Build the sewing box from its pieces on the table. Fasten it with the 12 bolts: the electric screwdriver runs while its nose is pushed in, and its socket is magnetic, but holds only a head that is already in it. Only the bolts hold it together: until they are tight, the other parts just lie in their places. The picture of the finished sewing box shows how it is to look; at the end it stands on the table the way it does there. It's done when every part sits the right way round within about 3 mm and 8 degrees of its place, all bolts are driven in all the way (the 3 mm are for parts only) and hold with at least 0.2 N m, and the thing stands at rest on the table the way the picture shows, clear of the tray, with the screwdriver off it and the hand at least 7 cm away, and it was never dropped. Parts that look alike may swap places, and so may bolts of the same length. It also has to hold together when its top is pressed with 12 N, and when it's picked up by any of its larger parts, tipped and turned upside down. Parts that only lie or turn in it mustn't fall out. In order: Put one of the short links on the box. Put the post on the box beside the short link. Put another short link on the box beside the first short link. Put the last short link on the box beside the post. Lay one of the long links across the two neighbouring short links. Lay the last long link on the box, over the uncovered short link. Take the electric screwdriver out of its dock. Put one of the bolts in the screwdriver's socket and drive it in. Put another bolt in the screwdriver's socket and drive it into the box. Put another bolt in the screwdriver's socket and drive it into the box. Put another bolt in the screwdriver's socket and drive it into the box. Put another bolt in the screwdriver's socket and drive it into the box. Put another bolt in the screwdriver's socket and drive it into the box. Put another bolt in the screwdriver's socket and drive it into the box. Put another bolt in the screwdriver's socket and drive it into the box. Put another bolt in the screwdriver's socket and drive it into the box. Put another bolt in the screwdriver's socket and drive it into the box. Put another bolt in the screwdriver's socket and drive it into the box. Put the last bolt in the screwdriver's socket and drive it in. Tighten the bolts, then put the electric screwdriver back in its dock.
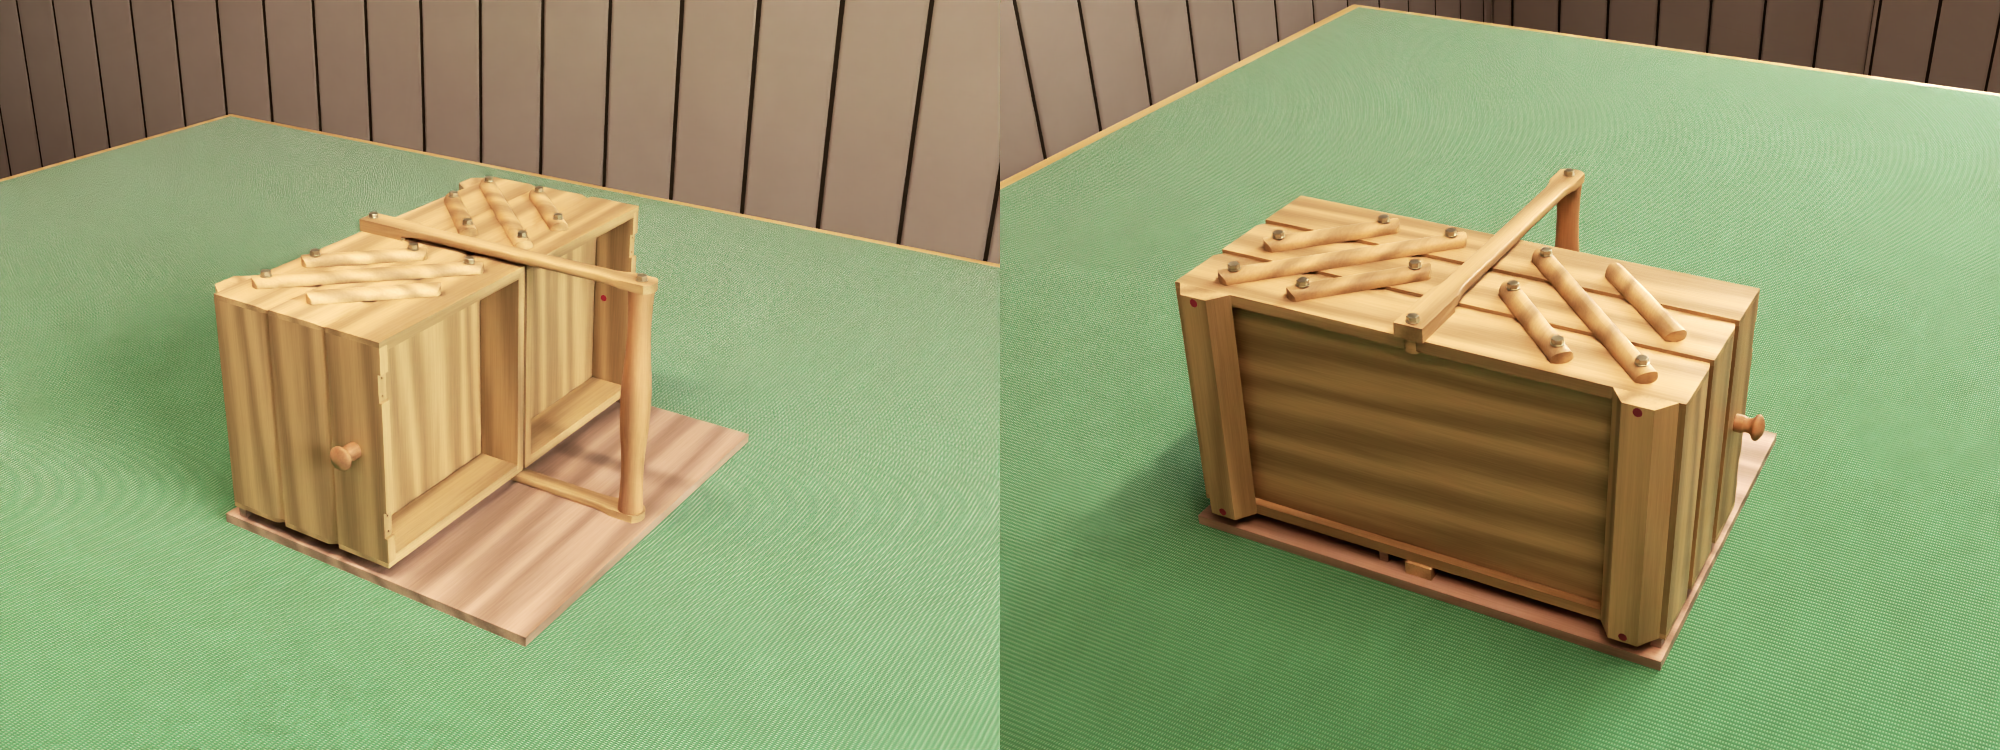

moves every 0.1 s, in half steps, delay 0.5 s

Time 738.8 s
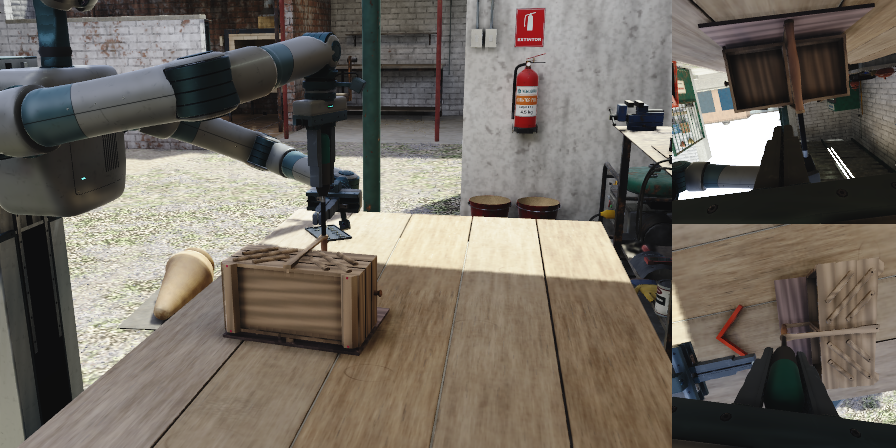C514 R492563606500600500443500418033e444506536 L489587624473507404596500473002e449568749

R489504546
R492510521
hold
hold
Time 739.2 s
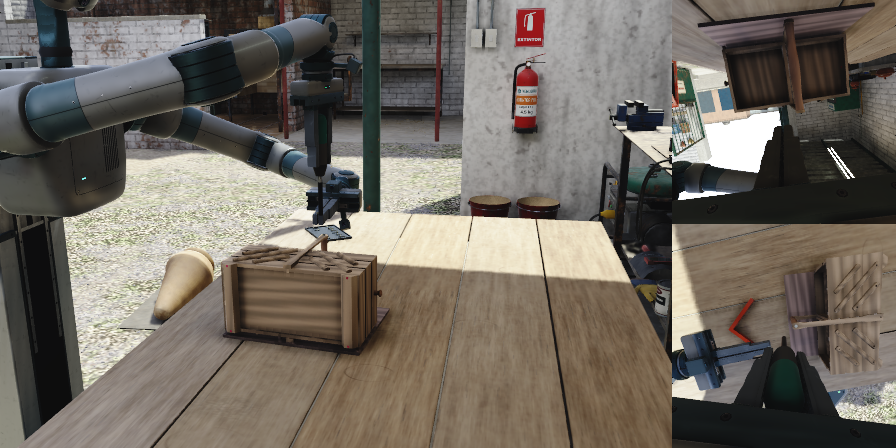C514 R490553618500600500443500418033e446500547 L489587624473507404596500473002e448568749

hold
hold
hold
hold
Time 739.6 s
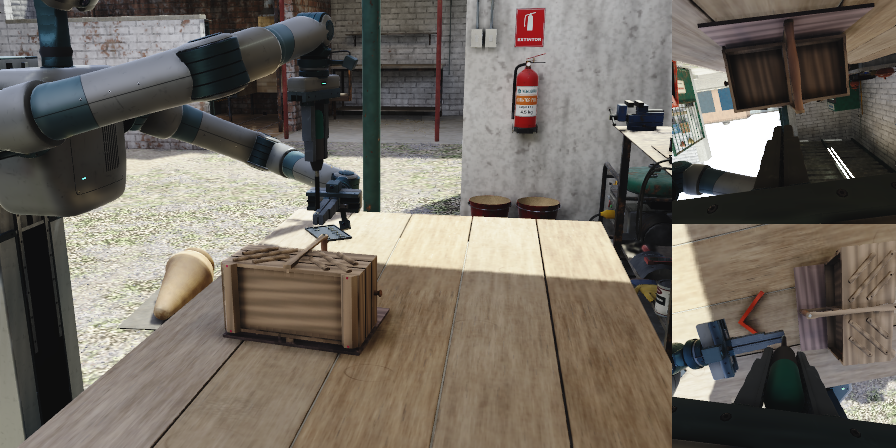C514 R489554624500600500442500418033e446500552 L489587624473507404596500473002e449568749

hold
hold
hold
hold
hold
